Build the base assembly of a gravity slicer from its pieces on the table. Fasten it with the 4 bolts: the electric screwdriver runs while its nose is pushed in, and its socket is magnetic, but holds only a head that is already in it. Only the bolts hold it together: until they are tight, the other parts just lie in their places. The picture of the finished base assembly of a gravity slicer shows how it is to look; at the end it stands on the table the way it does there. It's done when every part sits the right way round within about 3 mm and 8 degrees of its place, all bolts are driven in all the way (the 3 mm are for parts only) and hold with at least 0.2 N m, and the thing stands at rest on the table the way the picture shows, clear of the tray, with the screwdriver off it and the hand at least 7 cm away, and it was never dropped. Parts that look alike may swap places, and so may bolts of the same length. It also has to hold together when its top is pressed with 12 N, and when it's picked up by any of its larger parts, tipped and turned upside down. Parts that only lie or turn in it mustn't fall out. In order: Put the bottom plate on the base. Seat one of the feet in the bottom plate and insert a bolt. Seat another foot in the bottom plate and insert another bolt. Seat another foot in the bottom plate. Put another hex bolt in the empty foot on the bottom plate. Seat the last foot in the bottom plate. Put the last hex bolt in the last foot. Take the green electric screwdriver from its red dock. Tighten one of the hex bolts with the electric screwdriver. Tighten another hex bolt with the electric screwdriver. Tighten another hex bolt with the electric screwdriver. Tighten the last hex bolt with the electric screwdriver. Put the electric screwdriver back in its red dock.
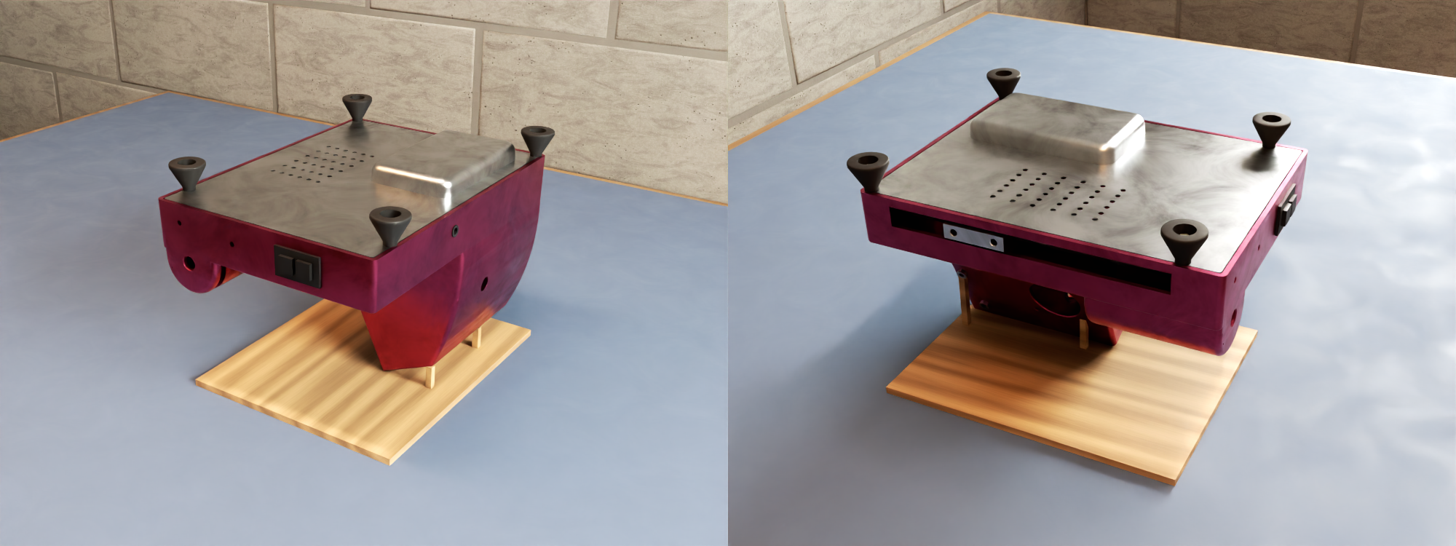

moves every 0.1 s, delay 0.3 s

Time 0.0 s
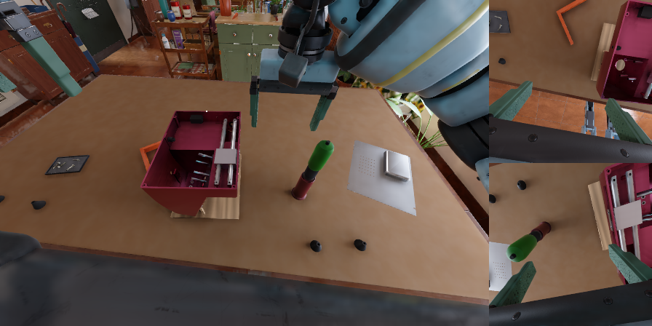C553 R520555315500600500400500510110e584533288 L417534311500600500599500490110e374490248

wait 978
R500495500 L500495500e501494498
R500487500e500486498 L500487499e503484496
R500478499501500500500e500477496 L500479499501500500500e503475495
R500473499e500471495 L500473499e503469494
R500469500e499466494 L500469499e504464495
R500468500500500500500e499464492 L500468500e503461495
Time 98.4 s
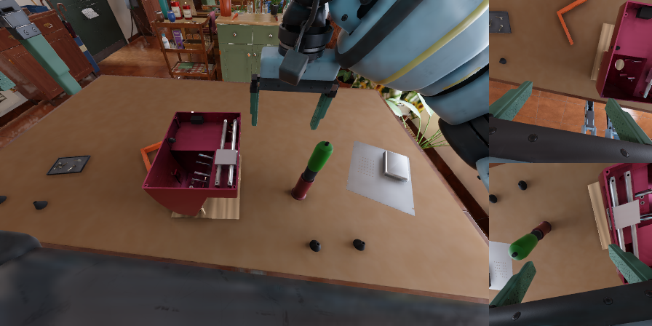C553 R520555316500600500400500510110e584533288 L417534312500600500599500490110e374489248

R500467500501500500500e499462491 L500467500501500500500e502459496
R500471499e498465490 L500471500e500460497
R500477500e498471489 L500477500500500500500e499464499
R500486501499500500500e497480491 L500485501499500500500e498471502
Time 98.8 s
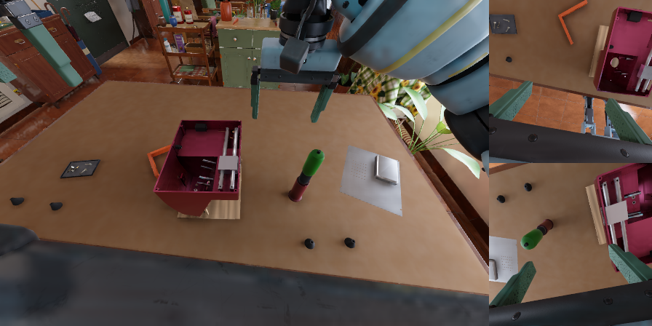C553 R520552319500600501400500510110e584529290 L417531315501600501599500490110e378486249

Re497490493 L500494502e497480505
R500502501499500500500 L500502502499500500500
R500503501
R500503500499500500500 L500502500
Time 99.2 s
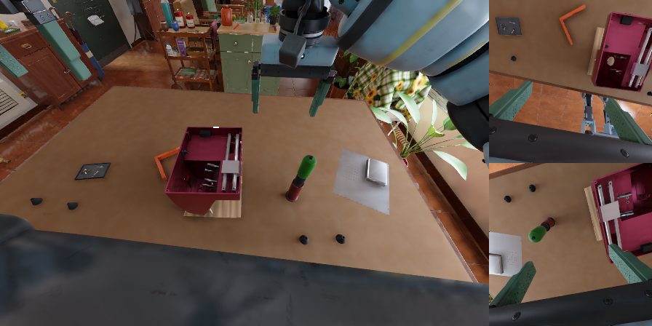C552 R521554325501600501400501510110e584528292 L418533321500600501599500490110e380485253

hold
R500497499
hold
hold
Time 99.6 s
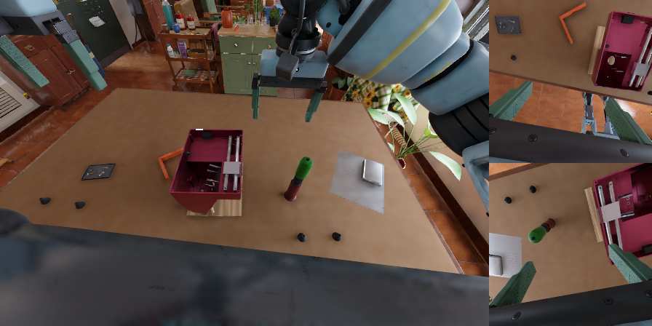C553 R521559327500600499400501510110e584533293 L418538323500600500599500490110e380487256

hold
hold
hold
hold
hold
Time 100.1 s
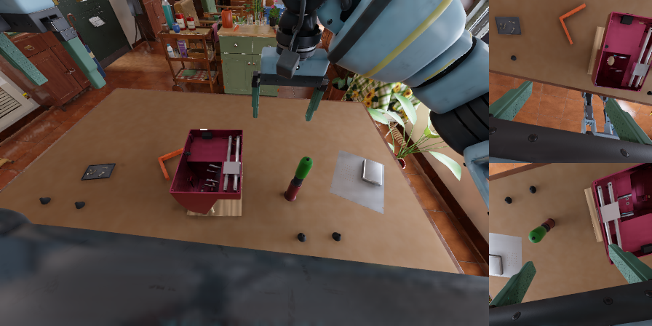C553 R521558327500600499400500510110e584532294 L418537323500600500599500490110e380487256

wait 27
L499500500
L496499499500499500500
L493498498500498500500
L490498496501497500500
L488498495501496499500
L486498494501495499500e492501489
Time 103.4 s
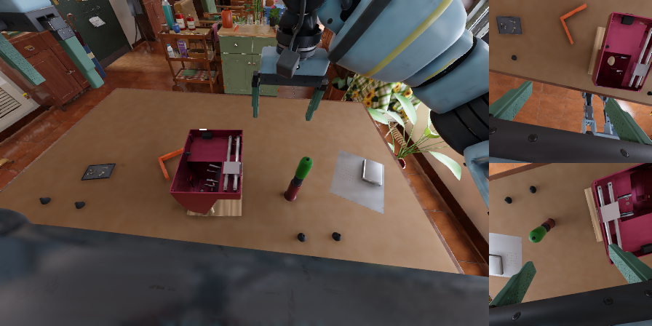C553 R521558327500600499400500510110e584532293 L417537323500600501600500491110e380487256

L483498493501494499500
L481498492501494499500e490503485
L479500491500493498500
L479499490501493497500e488508483
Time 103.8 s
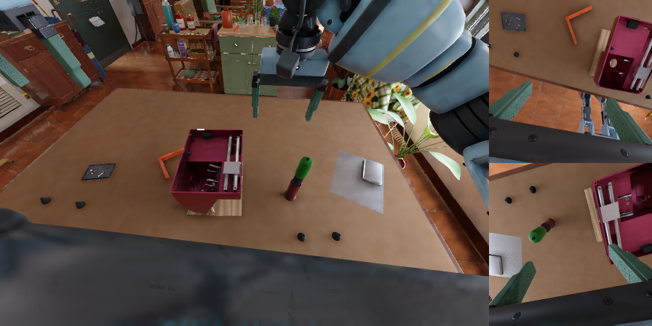C553 R521559328500600499400500510110e584533294 L411537321501600502600499497110e377489252

L478501488501493497500
L478502487500493497500e487512482
R500500500 L478504486500492496500
L480506486500492496500e486516482
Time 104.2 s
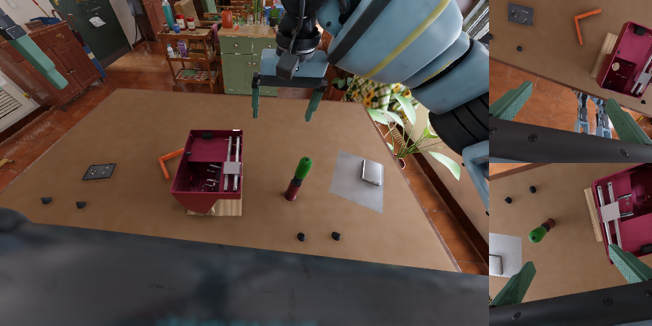C553 R521559328500600499400500510110e584533294 L402537317505600504600495507110e371492246

L482508487500493496500
L484510487499494495500e487520485
L486513487499494494500
L489514488499495494500
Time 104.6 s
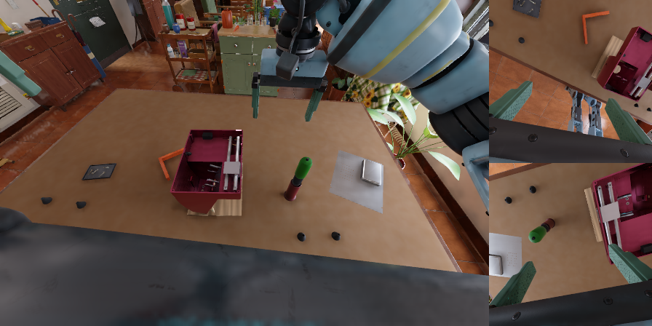C553 R521559328500600499400500510110e584533294 L393539311510599505598489519110e365499238

L493515490499496494500
L497516492498497494500
L500517494498498494500e491527498
L504517495498499494500e491531502
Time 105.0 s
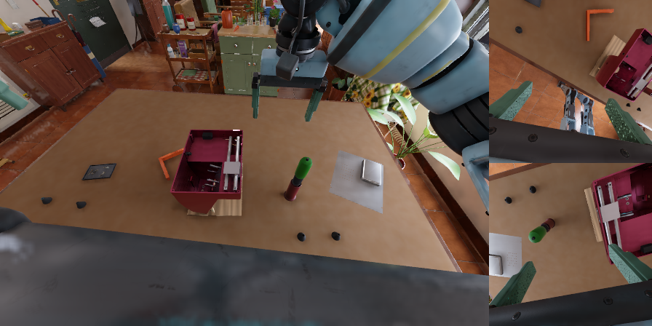C553 R521559328500600499400500510110e584533294 L388544307518598506595481526110e359510232

L508517497498500494500e493530506
L511516499498502494500e495528509
L514514502498503495500e497527513
L517512503498504497500e499525516
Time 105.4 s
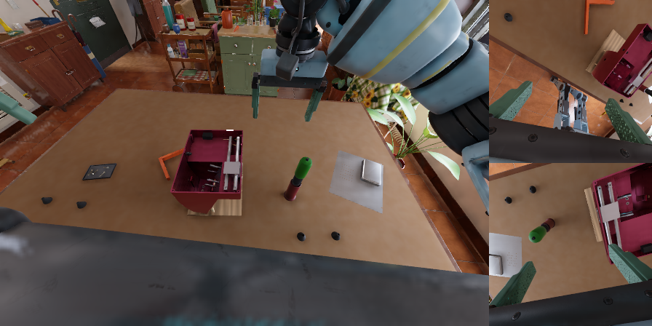C553 R521560328500600499400500510110e584533294 L389552304528596504591472530110e355522231

L520511503498505497500
L522507504499506498500
L523505505499506499500e502516523
Re500498498 L524505506499507500500e504511524
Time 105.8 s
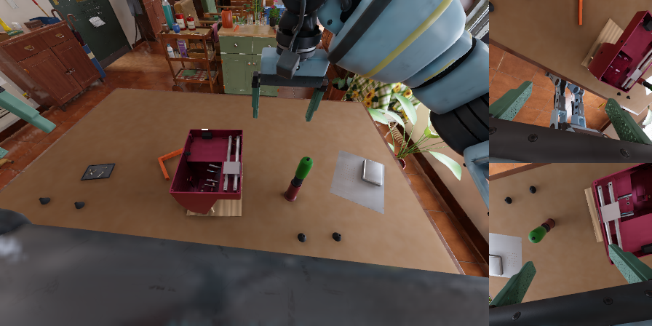C553 R521558327500600499401501510110e584532293 L395556303534594499591467526110e354531234

L524502506500507502500
L527501506500508503500e507507529
L528494506502508504500
L523496505501507505500e508497524
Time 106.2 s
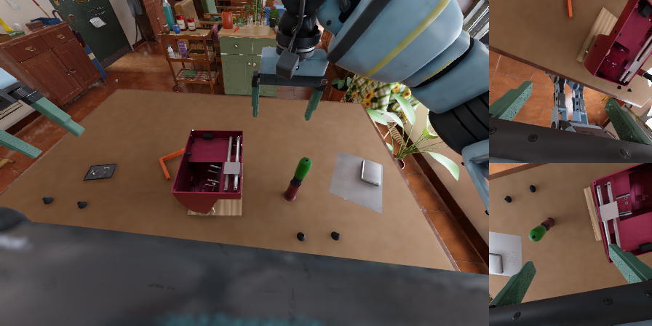C552 R521560328500600500400500510110e584532294 L404561307535593495592466519110e355540245

L520497504501507505500
L519494503502507505500e508493520
L517495502502506506500
L515493502503505507500e509489517
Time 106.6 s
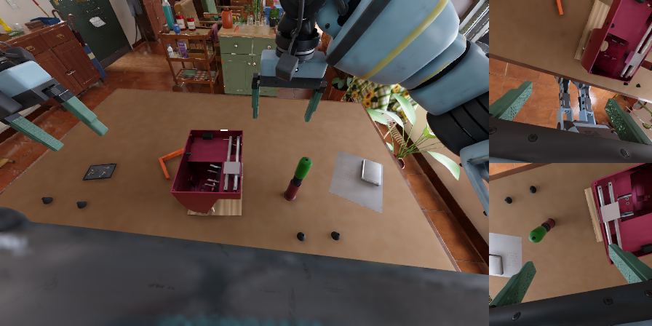C553 R521560328500600499400500510110e584533294 L415559309528596493596473508110e358542256

L514493502503504507500e509487515
L513493502502504506500e508486513
L511495501502504506500
L509494501503503506500e507489511
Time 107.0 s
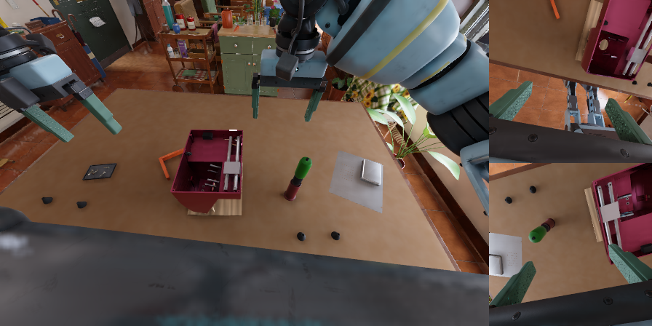C553 R521560328500600499400501510110e584533294 L421557310519598493598481500110e362538265

L508493501502503506500
L506494500502502505500e506489507
L505493500502502504500
L504497500502501504500
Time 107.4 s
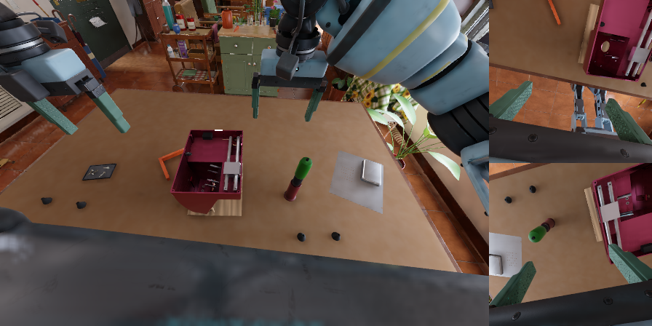C553 R521559328500600499400501510110e584532293 L426554310508600497599491493110e365532270

L503500500501501503500e503495504
L502497501501501502500
hold
hold
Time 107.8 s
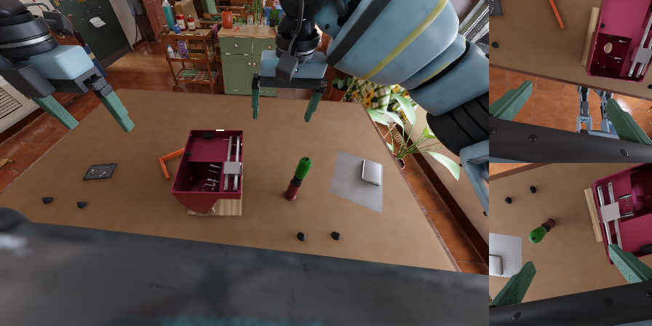C552 R521560328500600499400500510110e584533294 L429552311502600499600498491110e368529273

hold
hold
hold
hold
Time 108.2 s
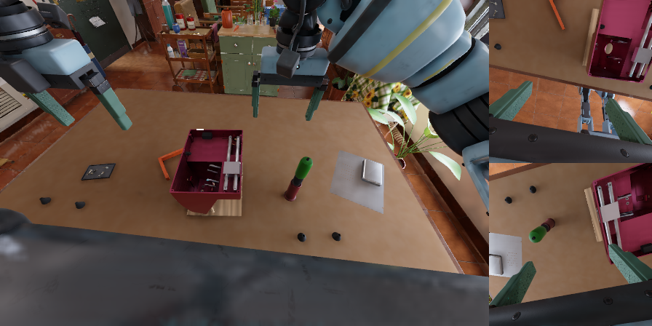C553 R521558327500600499400500510110e584533294 L429550310501600500599499490110e369527273

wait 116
B501498500
B505493500
B510485500
B514478500
B515475500
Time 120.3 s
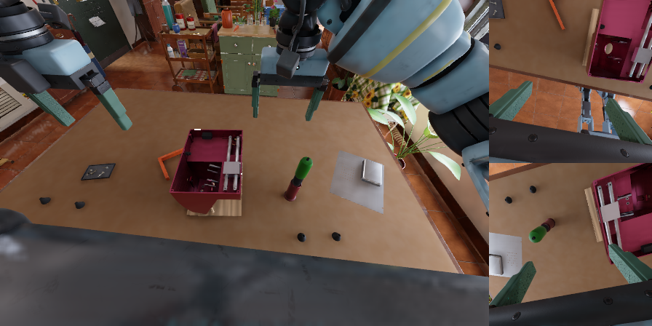C552 R521558327501600499400501510110e584533294 L429551310501600500599499490110e369527273

B513479500
B508487500
hold
L496500498
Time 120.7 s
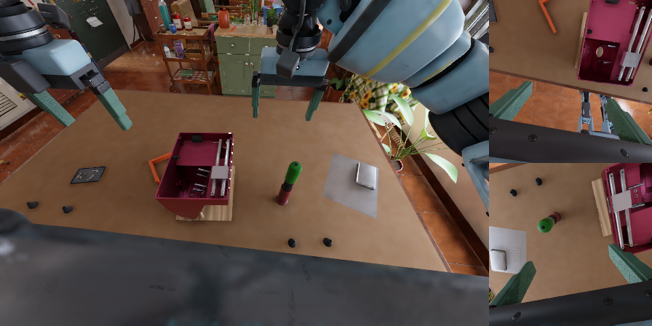C553 R521559327500600499400500510110e582533293 L429550310501600500599499490110e367527272

hold
hold
hold
hold
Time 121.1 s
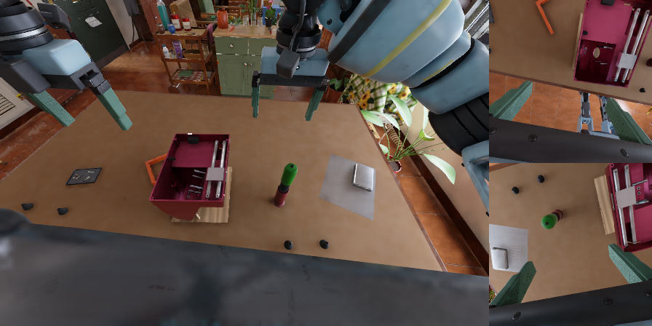C552 R521558327500600499400501510110e584533294 L429550310501600500599499490110e369527274

hold
hold
hold
hold
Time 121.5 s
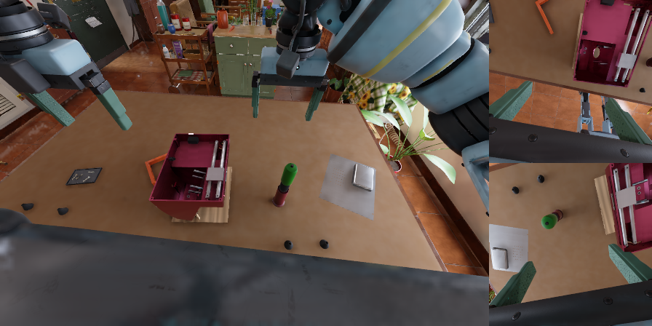C553 R521559327500600499400500510110e584533294 L429550310501600500599499490110e368527273

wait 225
R502502500
R505504500e507496498
R510507501500501500500e513493495
R516510501500502500500e518493493
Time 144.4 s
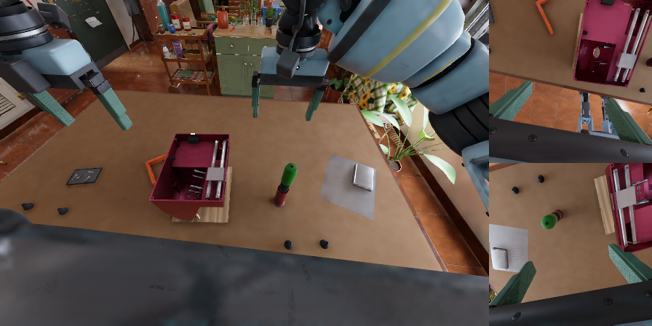C553 R521559327500600499400500510110e584533294 L429550310501600500599499490110e369527273

R522515502500503500500e523492490
R527521503500503500497e527495489
R532523504500503500500
R535526503499503500500
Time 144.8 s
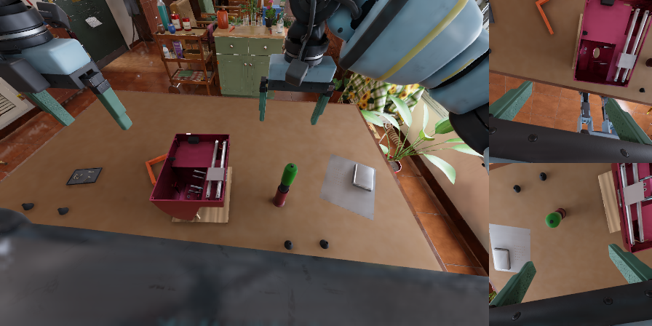C553 R526562328501600500401501512110e589531292 L429550310501600500599499490110e369526273

R538525504500504500500e529512485
R539529504500504500500
R540529504500504500500
R541530504500504500497
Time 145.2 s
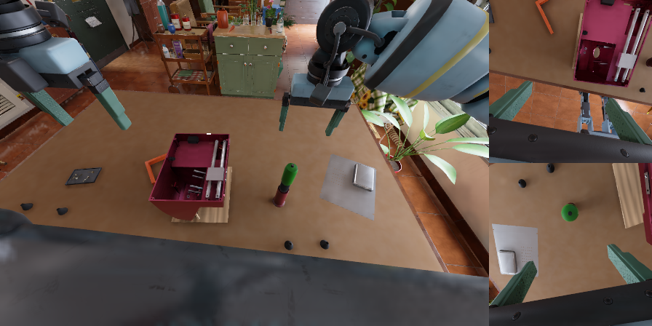C553 R540572329500600499401501517107e600532287 L429550310501600500599499490110e369526273

R542529504500504500507
R541529504500504500500
R540528504500504500500
R539528504500504500500
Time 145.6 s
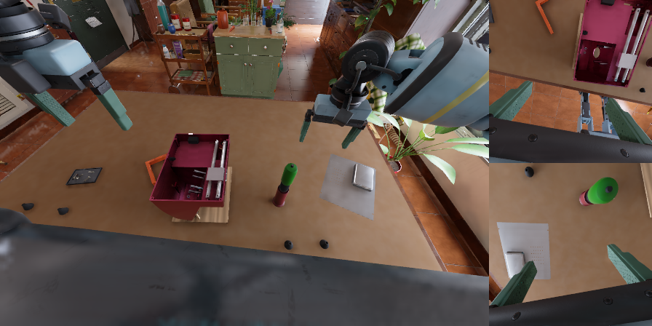C553 R558585331500600499403500522104e612538280 L429550310501600500599499490110e369527273

R540529504501504500500
R539529504500504500497
R540530504500504499500
R540531505500504499500
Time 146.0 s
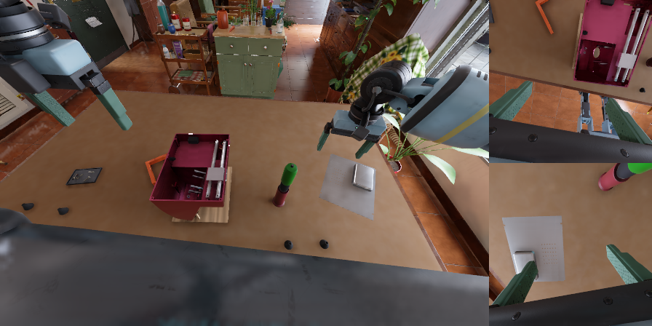C553 R575598333500600499404500528104e621545273 L429550310501600500599499490110e369527273

R540531505500504500500
R539530504500504500500e506507491
R537529504501504500500
R535529504501504500500
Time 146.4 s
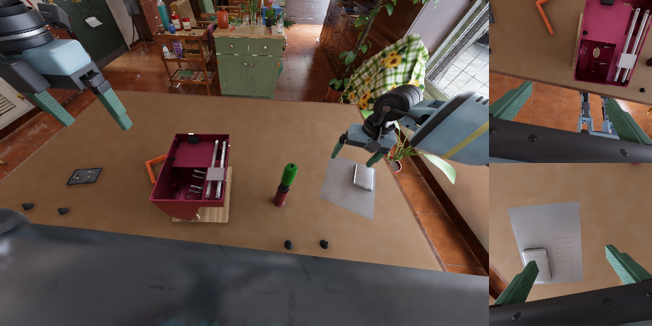C553 R592611335500600499406500534101e626550267 L429550310501600500599499490110e369527273

R532528503500504500500
R530526503500504499500
R526524503500503499500
R522524503501502500500
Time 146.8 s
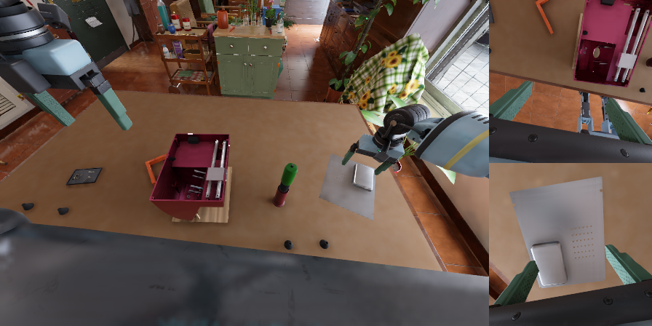C553 R608624337499600499408500540101e627554264 L429550310501600500599499490110e369527273

R517523502501502500500
R513521501
R509518501
R505515500500501500500
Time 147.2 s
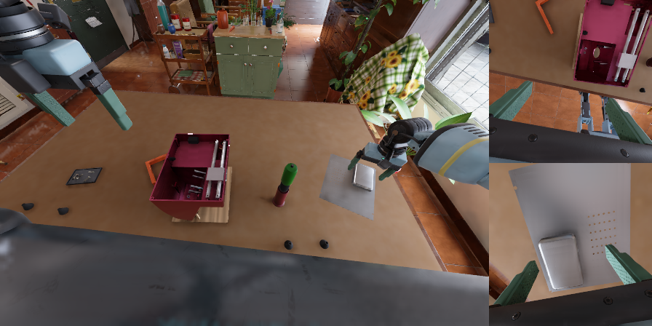C553 R619634338499600499410500543101e626558264 L429550310501600500599499490110e369527273

R502509501
R500505501
R500503500
hold
